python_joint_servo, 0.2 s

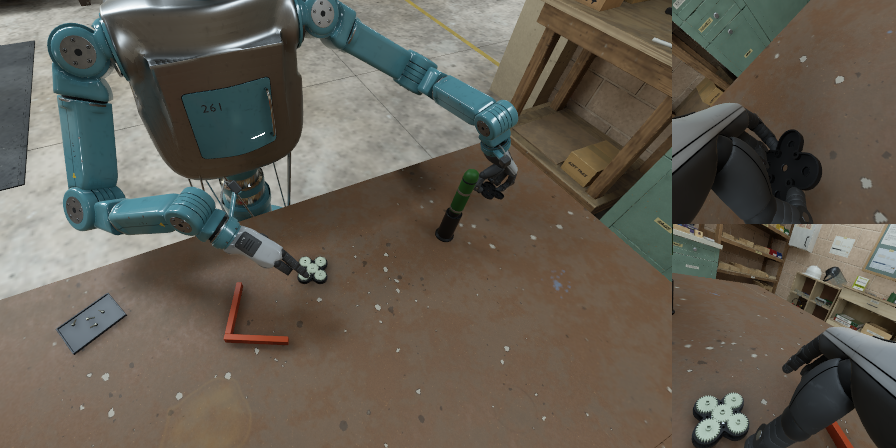R joints 37 23 -40 111 36 -59 32, 506 -7 100, 2 46 -89, 89 39 22, 55, tips 15 -2 125, 15 93 127, 7 43 67. L joints 33 57 -12 82 38 -91 81, 492 556 61, 4 -29 -96, -15 -95 28, 31, tips 16 -16 109, 15 -78 110, 7 -45 64. Torso joints 255. Base. Camera 893 -102 744, -54 28 -79, 43 90 3
right.servo_j([0.651, 0.394, -0.703, 1.932, 0.624, -1.037, 0.558])
right.gripper.move(0.055)
right.move_thumb(0.015, -0.002, 0.125)
right.move_index(0.015, 0.093, 0.127)
right.move_middle(0.007, 0.043, 0.067)
left.servo_j([0.584, 0.993, -0.218, 1.425, 0.660, -1.585, 1.417])
left.gripper.move(0.031)
left.move_thumb(0.016, -0.016, 0.109)
left.move_index(0.015, -0.078, 0.110)
left.move_middle(0.007, -0.045, 0.064)
torso.move(0.255)
base.move(0.000, 0.000, 0.000)

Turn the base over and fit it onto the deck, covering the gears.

right.servo_j([0.594, 0.454, -0.637, 1.927, 0.785, -0.872, 0.489])
right.gripper.move(0.054)
right.move_thumb(0.015, -0.001, 0.125)
right.move_index(0.015, 0.093, 0.126)
right.move_middle(0.007, 0.044, 0.065)
left.servo_j([0.468, 1.019, -0.097, 1.525, 0.843, -1.601, 1.432])
left.gripper.move(0.016)
left.move_thumb(0.016, -0.019, 0.108)
left.move_index(0.015, -0.075, 0.110)
